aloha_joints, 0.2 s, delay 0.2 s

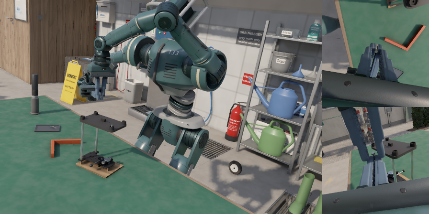R joints 11 72 -41 122 -11 33 -114, 359 -127 997, 25 97 0, 97 -25 0, 2. L joints 132 -16 -122 86 -38 60 149, 359 -125 1020, 0 0 -100, 97 -26 0, 16. Torso joints 402. Base. Camera 1056 824 1348, -73 -62 -30, -67 73 13
[2.308, -0.277, -2.133, 1.502, -0.659, 1.041, 2.608, 0.15, 0.200, 1.249, -0.712, 2.138, -0.192, 0.577, -1.986, 0.02, 0.402, 0.000, 0.000, 0.000]

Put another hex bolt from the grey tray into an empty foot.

[2.309, -0.277, -2.133, 1.503, -0.659, 1.041, 2.608, 0.00, 0.200, 1.249, -0.712, 2.138, -0.192, 0.577, -1.986, 0.04, 0.402, 0.000, 0.000, 0.000]
